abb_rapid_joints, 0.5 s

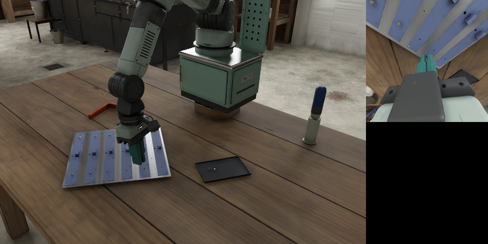R joints -17 59 -6 91 20 33 73, 509 116 59, -3 10 -99, -97 -24 0, 6. Camera 975 748 609, -63 -61 -48, -70 72 0
MoveAbsJ [-17.5,58.6,-5.7,90.5,20.0,32.7,73.2], vmax, fine, tool0;
g_MoveTo 6.1;

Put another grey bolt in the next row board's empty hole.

MoveAbsJ [-19.5,63.8,-10.1,85.6,17.7,32.1,75.3], vmax, fine, tool0;
g_MoveTo 0.0;
